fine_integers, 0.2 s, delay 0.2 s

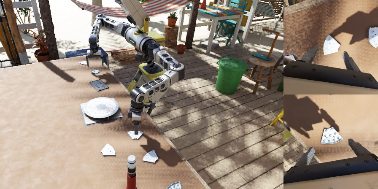R 327 -259 62, 0 0 -100, 95 -30 -1, 110. L 359 579 63, 0 0 -100, 45 89 0, 80. Base. Camera 773 1367 873, -40 -73 -55, -88 46 4
32658,-25932,6201,-25286,-18567,38,11000,35898,57944,6278,-7265,-30556,61,8000,0,0,0

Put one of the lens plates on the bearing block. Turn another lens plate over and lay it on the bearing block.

32588,-26011,5779,-25375,-18548,-77,11000,35905,58051,5763,-7119,-30568,-4,8000,-25,-4,1
